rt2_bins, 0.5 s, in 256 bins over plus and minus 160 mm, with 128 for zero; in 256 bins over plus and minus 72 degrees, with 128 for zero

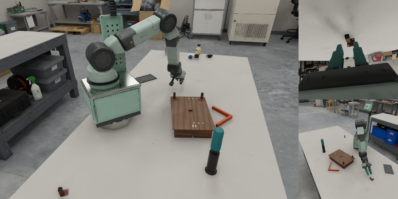R -166 562 51, -45 56 -70, -78 -62 0, 28. Camera 920 -245 697, -76 39 -52, 46 89 -2

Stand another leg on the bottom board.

0 115 145 107 128 128 127 179
